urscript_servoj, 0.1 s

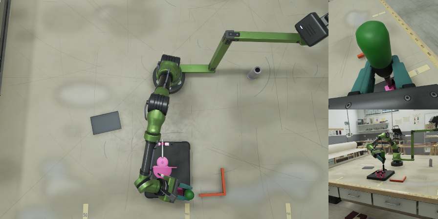R joints 12 43 0 71 35 88 45, 563 71 204, 22 81 -54, 97 -26 1, 36. Camera 417 -34 1364, -18 1 -98, 0 100 1
servoj([0.2068, 0.7487, 0.0069, 1.2436, 0.6035, 1.5381, 0.7816])
rq_move(158)

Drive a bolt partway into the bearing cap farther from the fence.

servoj([0.2020, 0.7502, -0.0009, 1.2422, 0.5890, 1.5368, 0.7920])
rq_move(200)
